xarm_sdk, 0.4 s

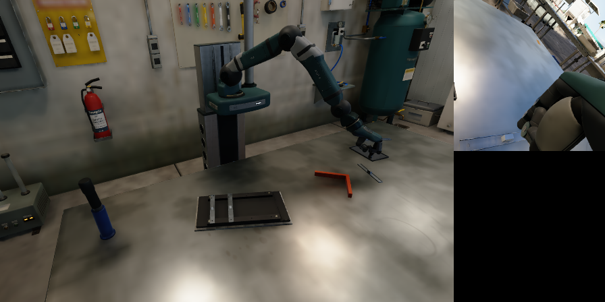R 641 353 75, 12 7 -99, 86 50 14, 0, tips 21 44 81, 18 48 125, 6 44 74. Base. Camera 1212 -543 600, -81 35 -47, 42 91 -5
arm.set_servo_cartesian([640.8, 353.3, 74.5, 172.0, 0.2, 120.2])
arm.set_gripper_position(0)
arm.move_thumb(21.0, 43.8, 80.6)
arm.move_index(17.6, 47.6, 124.5)
arm.move_middle(6.2, 43.5, 74.2)
base.move(0.0, 0.0, 0.0)

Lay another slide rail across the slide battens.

arm.set_servo_cartesian([627.2, 351.4, 68.4, 166.1, -0.1, 120.4])
arm.move_thumb(20.9, 43.9, 80.7)
arm.move_index(16.8, 48.5, 124.3)
arm.move_middle(6.1, 43.5, 74.3)
